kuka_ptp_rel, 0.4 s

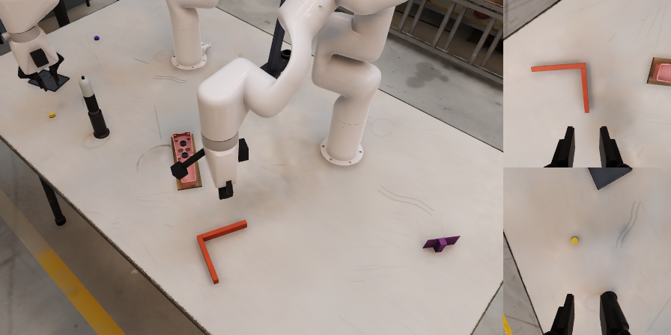R joints 32 11 -41 116 10 58 87, 541 -382 168, -4 3 -100, -98 18 5, 29. L joints -15 -5 22 128 2 56 -24, 490 271 190, 0 0 -100, -50 -87 0, 28. Camera 933 750 1001, -49 -43 -76, -67 74 1

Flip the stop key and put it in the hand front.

R: PTP_REL {A1 -0.43, A2 10.69, A3 -1.91, A4 -1.99, A5 9.59, A6 -6.32, A7 8.67}
